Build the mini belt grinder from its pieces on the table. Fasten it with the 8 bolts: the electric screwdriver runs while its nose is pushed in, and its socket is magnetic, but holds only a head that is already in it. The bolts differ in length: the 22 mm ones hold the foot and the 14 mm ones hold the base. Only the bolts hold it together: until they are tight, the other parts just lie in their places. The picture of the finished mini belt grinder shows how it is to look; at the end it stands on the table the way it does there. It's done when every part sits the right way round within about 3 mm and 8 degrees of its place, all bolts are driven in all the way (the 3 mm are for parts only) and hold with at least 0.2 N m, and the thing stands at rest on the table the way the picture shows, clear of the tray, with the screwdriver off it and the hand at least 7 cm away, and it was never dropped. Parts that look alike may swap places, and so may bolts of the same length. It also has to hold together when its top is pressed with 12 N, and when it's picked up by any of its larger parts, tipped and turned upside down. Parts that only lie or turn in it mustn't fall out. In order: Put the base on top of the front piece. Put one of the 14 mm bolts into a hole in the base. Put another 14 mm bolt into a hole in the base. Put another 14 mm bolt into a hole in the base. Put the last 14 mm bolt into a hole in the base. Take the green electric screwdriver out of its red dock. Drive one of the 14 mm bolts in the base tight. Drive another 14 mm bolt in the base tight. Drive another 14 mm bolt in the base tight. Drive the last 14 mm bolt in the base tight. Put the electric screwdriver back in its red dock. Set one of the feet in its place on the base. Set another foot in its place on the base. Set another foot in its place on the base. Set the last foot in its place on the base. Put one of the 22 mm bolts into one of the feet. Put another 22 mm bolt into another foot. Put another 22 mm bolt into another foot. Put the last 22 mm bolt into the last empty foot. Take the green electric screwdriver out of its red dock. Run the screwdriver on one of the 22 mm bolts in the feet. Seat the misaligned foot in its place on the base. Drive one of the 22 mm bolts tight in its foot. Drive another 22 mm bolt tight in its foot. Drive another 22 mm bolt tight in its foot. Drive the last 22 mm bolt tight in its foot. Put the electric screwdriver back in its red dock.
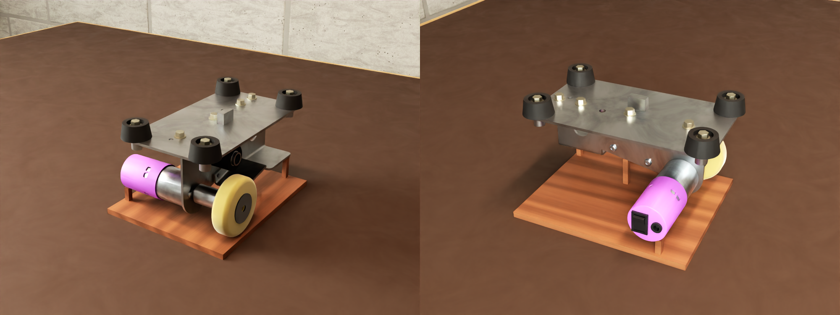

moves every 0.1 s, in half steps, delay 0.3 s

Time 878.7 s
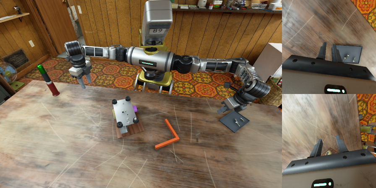C543 R422618396500600500533500595044e390593454 L611639367485597521593506536019e641599423

L560530502465512486500
L536524500477508491500
L520518500486504497500
hold
hold
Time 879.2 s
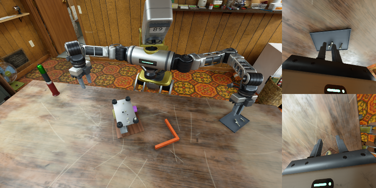C543 R422619396500600500533500595044e390592454 L635647369503598480598501520019e640599451

hold
hold
L500500500
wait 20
L500500500500502500503
L500504498500500500500
L500510496500498500497
L501516494
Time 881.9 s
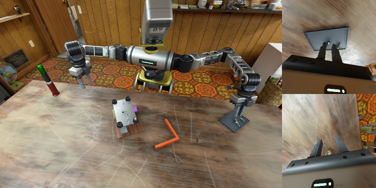C543 R422618396500600500533500595044e390592454 L637650369504597475598501518019e639600455

L499518494500498500500
L501520494
L500520496
L502518496
L502514496
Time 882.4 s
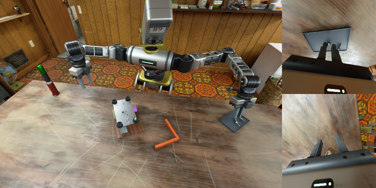C543 R422618396500600500533500595044e390592454 L637652368504597475598501518017e639600454

L502512498
L500508498
hold
hold
L500502498500500500483
